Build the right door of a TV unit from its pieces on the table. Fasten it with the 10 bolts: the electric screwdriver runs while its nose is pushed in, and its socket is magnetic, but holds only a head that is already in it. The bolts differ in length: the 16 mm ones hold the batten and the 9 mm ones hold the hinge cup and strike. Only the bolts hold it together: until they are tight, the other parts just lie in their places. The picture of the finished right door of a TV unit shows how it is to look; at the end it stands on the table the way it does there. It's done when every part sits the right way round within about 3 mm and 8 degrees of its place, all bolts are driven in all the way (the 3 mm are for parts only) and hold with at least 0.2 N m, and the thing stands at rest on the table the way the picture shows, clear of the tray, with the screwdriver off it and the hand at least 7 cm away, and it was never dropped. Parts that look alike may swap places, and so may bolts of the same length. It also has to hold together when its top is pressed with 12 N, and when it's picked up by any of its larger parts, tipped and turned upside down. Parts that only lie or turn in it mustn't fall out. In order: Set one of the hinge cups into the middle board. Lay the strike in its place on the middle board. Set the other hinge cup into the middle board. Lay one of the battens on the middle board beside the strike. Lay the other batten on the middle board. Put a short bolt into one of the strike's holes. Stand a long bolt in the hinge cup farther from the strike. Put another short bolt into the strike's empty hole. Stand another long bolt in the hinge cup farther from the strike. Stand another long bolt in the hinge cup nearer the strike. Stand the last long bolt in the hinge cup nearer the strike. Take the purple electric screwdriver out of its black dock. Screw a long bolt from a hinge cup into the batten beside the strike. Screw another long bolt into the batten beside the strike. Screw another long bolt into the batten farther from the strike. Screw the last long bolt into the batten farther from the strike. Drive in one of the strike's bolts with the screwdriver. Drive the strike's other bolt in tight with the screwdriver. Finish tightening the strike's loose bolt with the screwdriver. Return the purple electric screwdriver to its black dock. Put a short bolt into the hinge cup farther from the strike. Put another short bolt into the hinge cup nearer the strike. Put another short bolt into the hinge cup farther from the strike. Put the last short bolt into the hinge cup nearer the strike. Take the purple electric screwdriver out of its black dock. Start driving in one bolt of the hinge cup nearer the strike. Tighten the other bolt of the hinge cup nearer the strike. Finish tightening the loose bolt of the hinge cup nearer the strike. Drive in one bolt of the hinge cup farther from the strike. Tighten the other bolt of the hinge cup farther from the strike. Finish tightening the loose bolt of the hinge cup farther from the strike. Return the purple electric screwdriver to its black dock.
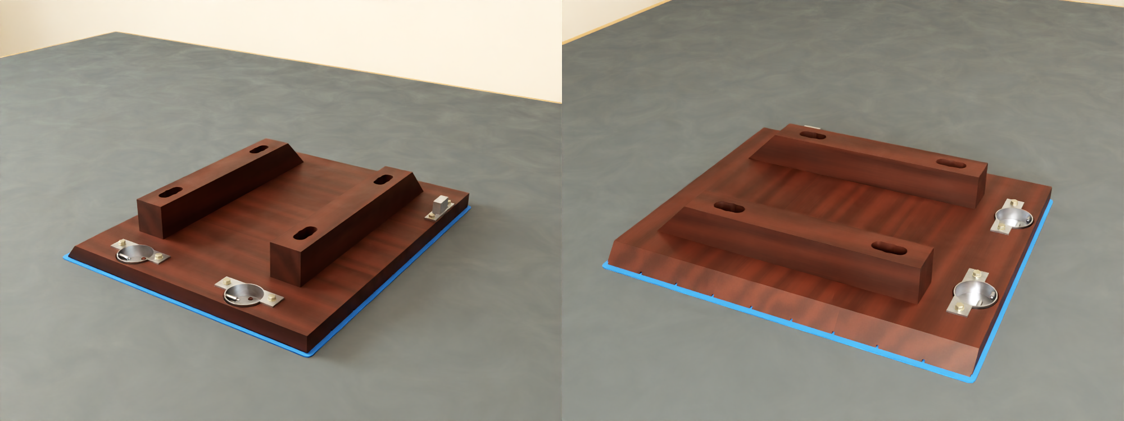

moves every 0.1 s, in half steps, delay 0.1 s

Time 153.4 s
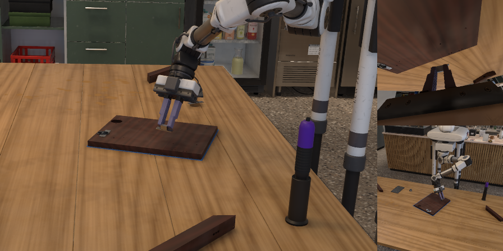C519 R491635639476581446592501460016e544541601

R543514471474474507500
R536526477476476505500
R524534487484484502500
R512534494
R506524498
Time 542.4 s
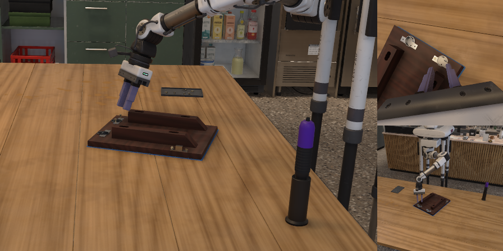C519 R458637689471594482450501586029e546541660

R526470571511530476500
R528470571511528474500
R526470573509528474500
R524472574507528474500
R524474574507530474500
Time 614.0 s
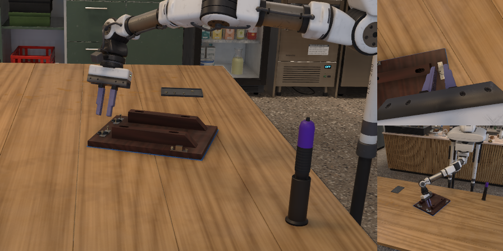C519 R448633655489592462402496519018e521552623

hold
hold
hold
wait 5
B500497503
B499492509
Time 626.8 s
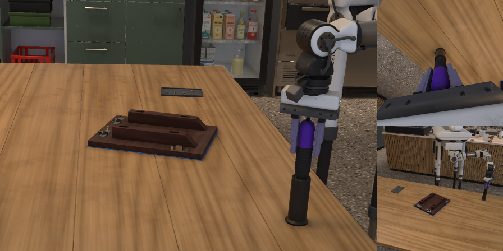C519 R563614544500600500407500536031e647548578

hold
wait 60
R502492498
R500480498
R500464500
R500454500
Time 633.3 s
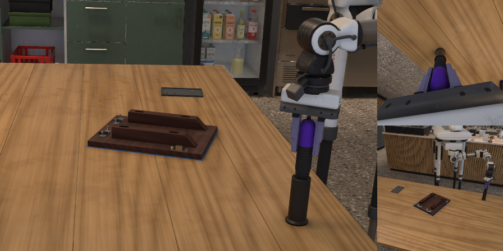C519 R563613544500600500406500535031e647547578

R500440500
R498424504
R498414504
R500410504
R492414510500504500500
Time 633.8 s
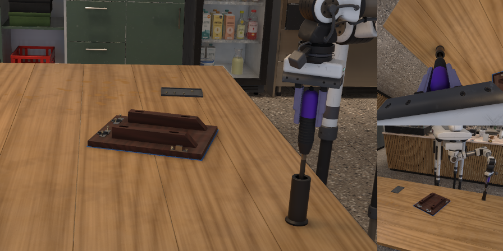C519 R563596544500600500407500536031e646539580

R478422522500508500500
R457452539500514500500
R439488555500518500500
R427510566502522500500
R425512568500522500500
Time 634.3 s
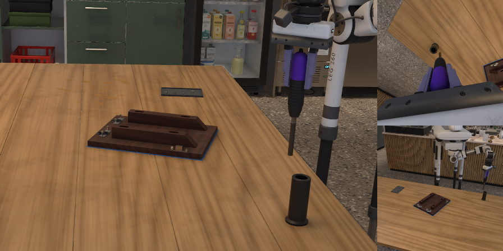C519 R555581552500600500410500544031e641532580

R423512568500522500500
R423512568500522500500
R425510568502522500500e436496485
R429510570500522500500
R431510569500522502500
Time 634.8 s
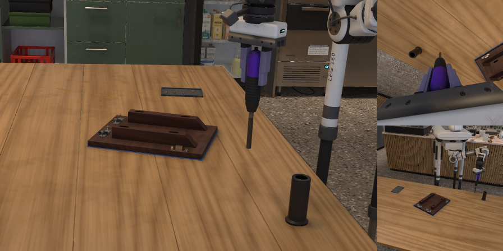C519 R535585570500600500421500561031e625532575

R429510568500522502500
R427510568500522500500
R427508568500522500500
R427508570500522500500
R425510570500522502500
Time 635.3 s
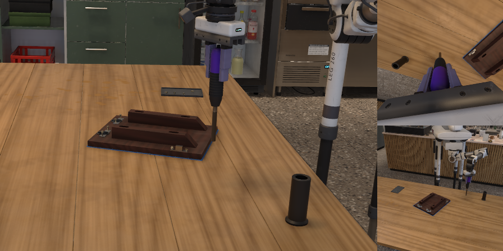C519 R517588588500600500435500576031e606533573

R423512570500522502500
R425510568500520500500e414502518
R427508568500522500500
R427508568500522500500
R425510568500522500500
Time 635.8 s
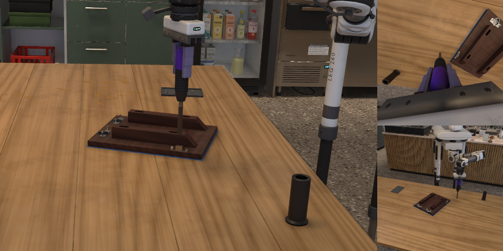C519 R497591606500600500451500587031e583534577

R423508568500522502500
R421504568500522502500
R423504566500522502500
R425506566500522500500
R427510566500522500500
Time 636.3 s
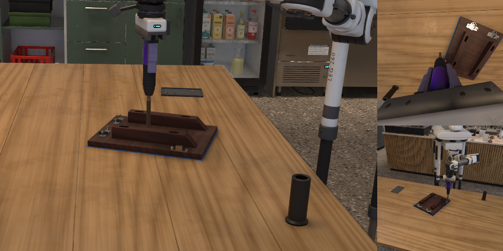C519 R477594623500600500469500595031e560538587

R427512568500522502500
R425512570500522502500
R425510570500522502500
R429512570500520500500
R435514561500518500500
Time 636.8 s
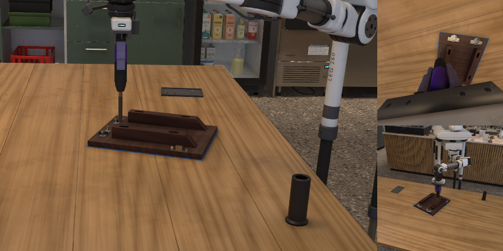C519 R458597642500600500489500599031e540543604

R441516551500518502500
R459518535500514502500
R478520520
R490514508
hold
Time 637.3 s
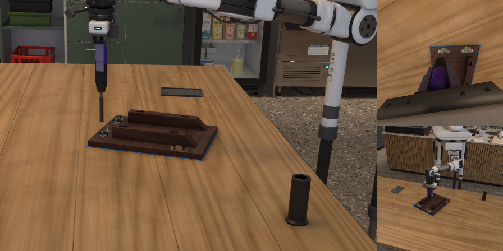C519 R446602654501600500502500600031e529548620

hold
hold
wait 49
R502500500
R504504498
R506510494
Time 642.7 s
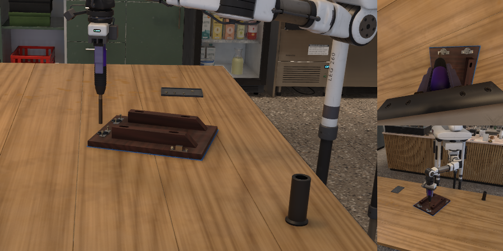C519 R445603654500600500501500600031e529548620

R508512492
R506512494
R504508498
R500506500
R500504502
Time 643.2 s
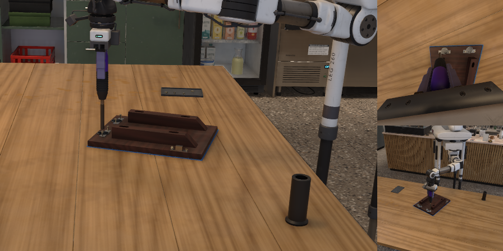C519 R447606653500600500501500600031e530549618

R500502502
R500502502
R500502500
hold
hold
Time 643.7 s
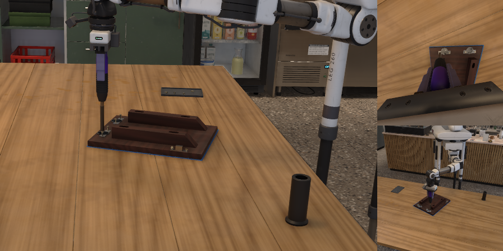C519 R446608653500600500501500600031e530550618

R502498498
hold
R500498500498494500500
R500500504496484500500
R500500504498470500500
R502500502500456500500
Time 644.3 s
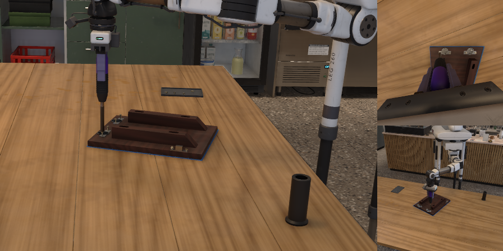C519 R447608653500600499496501600031e530550618

R500500500500444500500
R500500500500436500500
R500500498500428500500
R500502498500422500500
R502502498500418500500
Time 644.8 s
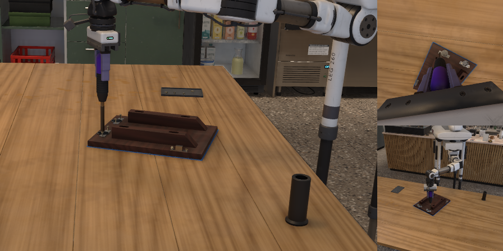C519 R447608653501600499447501585031e530549618

R502502500500418500500e502488500
R502502498502438500500
R502502498502458500500
R502502498502448500500
R502502500500426500500
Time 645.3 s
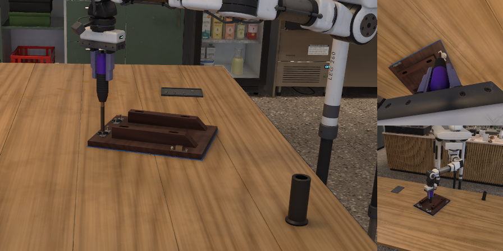C519 R447608652500600500408500540031e530547618

R502500500500414500500
R500500500502418500500
R500500498502446498500
hold
hold
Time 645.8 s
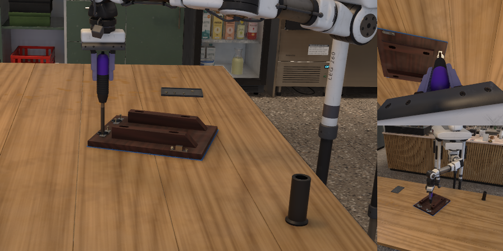C519 R448608652500600501403501477031e531546618

R500496500500500500500
hold
hold
hold
hold
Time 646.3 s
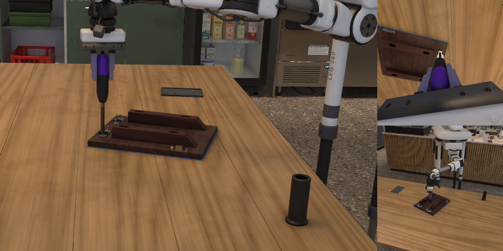C519 R448608652500600501403500476031e531546618

hold
hold
hold
hold
hold
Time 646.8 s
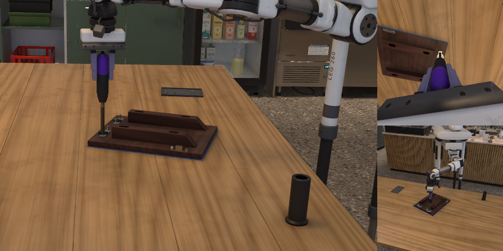C519 R448608652500600501403500476031e531546618

hold
hold
hold
R502498500500488500500
R500498500500472500500
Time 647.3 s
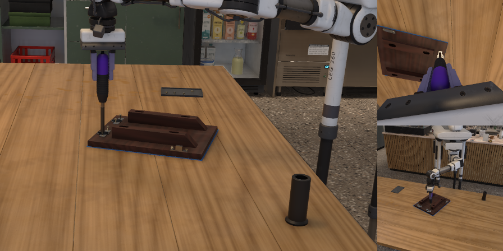C519 R448608652500600501403500476031e531546618

R500498500500464500500
R500498500500462500500
R500498500500462500500
R500496500500462500500
R500496500500462500500
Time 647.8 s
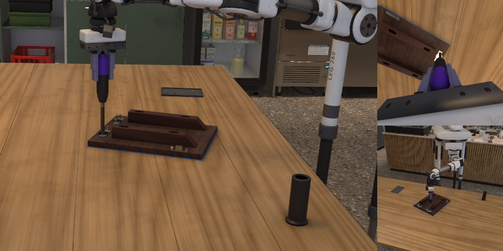C519 R448608652500600500414500448031e531545618

R502496500500462500500
R500496500500464500500
R500496500500468500500
R500494500500478500500
R500494500500486500500
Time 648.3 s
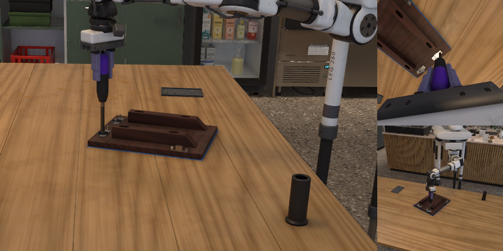C519 R448608652500600501436501423031e531544618

R500492500500492500500
R500492502
R500482502500502500500
R502470502500504500500
R506458498500516500500
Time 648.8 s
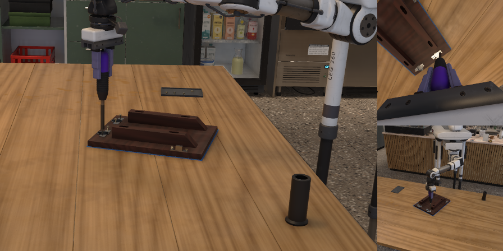C519 R448606653500600501441501419031e531543618

R512452496500528500500
R514450496500536500500
R516450496500538500500
R516452500500540500500
R514454500500538500500
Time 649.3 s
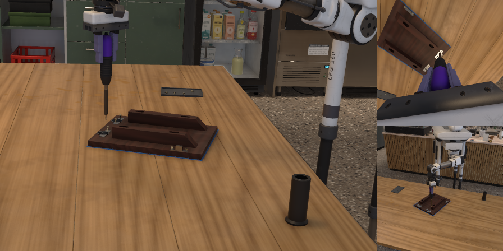C519 R450594652500600501423501436031e533538617

R514462500500538500500
R516470498500538500500
R516478498500538500500
R514484498500538500500
R514494498500538500500
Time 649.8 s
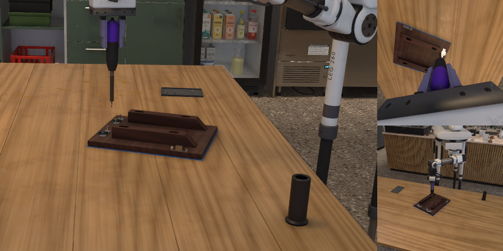C519 R454585651500600500406500466031e536534614

R514500498500538500500
R516508498500538500500e510500488
R516514498500538498500
R516520498500538498500
R514522498500538500500
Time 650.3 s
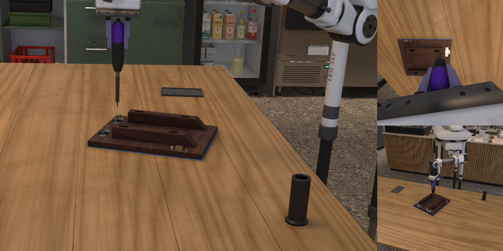C519 R458587650500600500400500501031e539534611

R514526496500538500500
R514528496500538500500
R512530498500530500500
R506528500500516500500
R502518500502506500500
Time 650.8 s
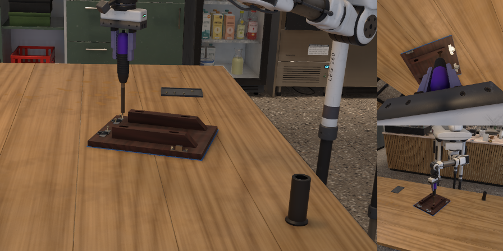C519 R461594650500600500406500533031e540538606

hold
R500500500500500500500
hold
hold
hold
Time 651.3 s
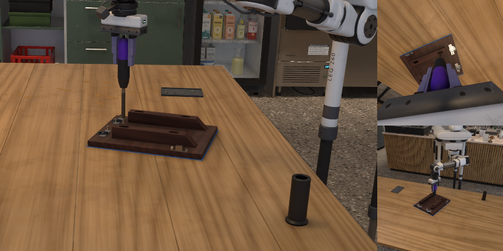C519 R461597650500600501407500536031e540540606

hold
hold
hold
hold
hold
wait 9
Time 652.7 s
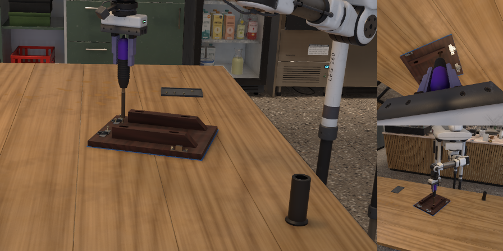C519 R461597650500600501407500536031e540540606

hold
hold
hold
hold
hold
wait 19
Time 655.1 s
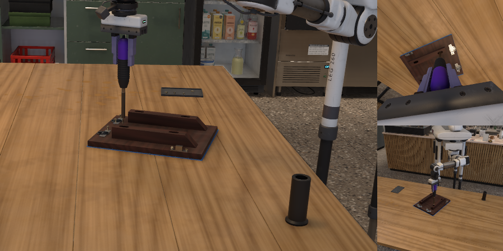C519 R461597650500600501407500536031e540540606

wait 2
R502500500
R502502504
R502506506
R502508506
R502510504
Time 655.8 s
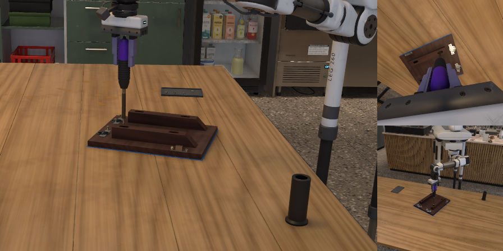C519 R462598650500600501407500536031e540540606

R500510502
R500510502
R500508502
R500508500
R498506498
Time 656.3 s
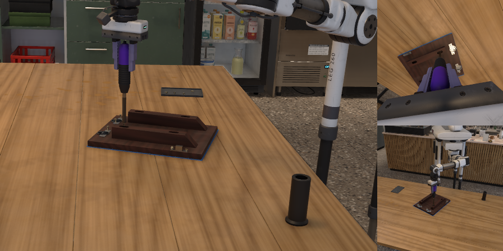C519 R462601651500600501407500535031e540541606

R500506498
R500504500
R502504502
R502502502
R502504500
